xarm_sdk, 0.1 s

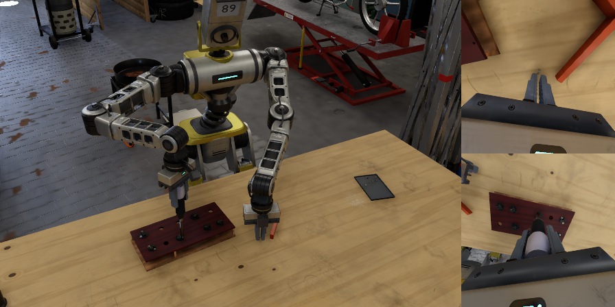R 449 -313 966, 0 0 -100, 50 -87 0, 34. L 521 -71 783, 0 0 -100, 34 94 0, 6. Base. Camera 1428 -606 1794, -76 36 -55, 42 91 0
right.set_servo_cartesian([449.0, -312.6, 966.3, -179.9, -0.4, 30.0])
right.set_gripper_position(263)
left.set_servo_cartesian([520.6, -71.1, 783.3, 179.8, 0.1, 160.0])
left.set_gripper_position(48)
base.move(0.0, 0.0, 0.0)

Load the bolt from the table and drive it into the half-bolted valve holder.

right.set_servo_cartesian([449.3, -312.2, 965.7, -179.9, -0.3, 30.0])
right.set_gripper_position(0)
left.set_servo_cartesian([519.2, -71.0, 780.3, 179.8, 0.1, 159.8])
left.set_gripper_position(63)
base.move(0.2, 0.1, 0.0)
